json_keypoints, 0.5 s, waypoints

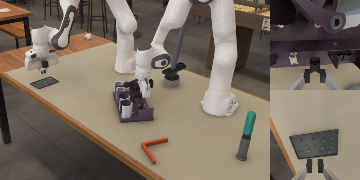R 581 -539 75, 1 0 -100, -99 13 -1, 11. L 317 45 62, -7 -5 -100, -58 -81 8, 20. Camera 1479 1068 888, -65 -61 -46, -70 72 4
{"right": {"points": [580.3, -538.7, 195.2, 596.3, -540.6, 75.2, 565.5, -536.7, 75.1]}, "left": {"points": [325.0, 50.4, 181.1, 305.4, 28.7, 63.1, 328.1, 60.9, 60.0]}}

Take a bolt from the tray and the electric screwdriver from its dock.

{"right": {"points": [575.0, -544.9, 188.3, 584.9, -558.1, 68.4, 565.2, -534.0, 68.2]}, "left": {"points": [330.7, 51.0, 163.8, 309.6, 29.2, 46.5, 328.8, 56.4, 42.8]}}
